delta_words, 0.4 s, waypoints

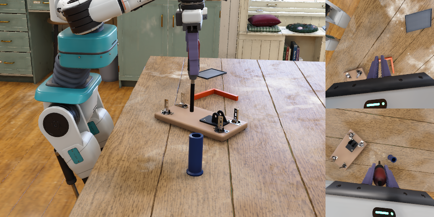R 92 342 1182, 7 100 0, -12 1 -99, 32. L 121 431 1779, 0 100 -1, 77 0 63, 9. Base. Camera 619, 0 36 93, 100 -1 0

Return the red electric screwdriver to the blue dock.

R right 8 down 4 near 90 tipnear 1 ccw 1 close 32 L right 0 open 1 B500500500
